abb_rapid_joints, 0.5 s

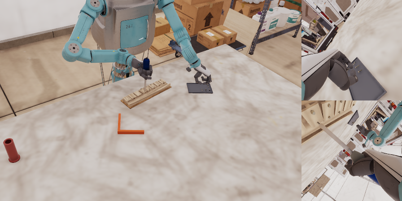R joints 62 50 -94 126 -43 -63 12, 531 -158 168, 94 -33 -4, 33 94 -1, 0, tips 37 63 103, 19 34 73, 6 33 72. L joints 54 7 -40 71 -6 -100 81, 615 182 43, 0 0 -100, -60 -80 0, 0, tips 18 -36 106, 18 -58 108, 6 -44 74. Torso joints 259. Base. Camera 1548 -922 1060, -61 47 -64, 57 82 6
T_ROB_R: MoveAbsJ [61.6,50.4,-93.7,126.2,-42.9,-63.1,12.3], vmax, fine, tool0;
T_ROB_R: g_MoveTo 0.0;
T_ROB_R: Set_thumb [36.7,63.3,102.7];
T_ROB_R: Set_index [19.3,34.1,72.7];
T_ROB_R: Set_middle [5.8,32.9,71.9];
T_ROB_L: MoveAbsJ [54.2,6.8,-40.2,71.4,-5.6,-99.9,80.8], vmax, fine, tool0;
T_ROB_L: g_MoveTo 0.4;
T_ROB_L: Set_thumb [17.9,-35.6,106.0];
T_ROB_L: Set_index [18.3,-58.3,108.0];
T_ROB_L: Set_middle [6.5,-43.7,74.3];
Set_torso [258.8];
Set_base [0.0,0.0,0.0];

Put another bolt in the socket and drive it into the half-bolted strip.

T_ROB_R: MoveAbsJ [61.8,50.4,-93.6,126.4,-42.4,-63.1,12.2], vmax, fine, tool0;
T_ROB_R: Set_thumb [34.5,65.6,102.0];
T_ROB_R: Set_index [22.3,47.0,56.7];
T_ROB_R: Set_middle [5.4,44.0,57.0];
T_ROB_L: MoveAbsJ [54.2,6.8,-40.2,71.5,-5.6,-99.9,80.9], vmax, fine, tool0;
T_ROB_L: g_MoveTo 0.0;
T_ROB_L: Set_index [18.3,-58.2,108.0];
T_ROB_L: Set_middle [6.4,-43.9,74.4];
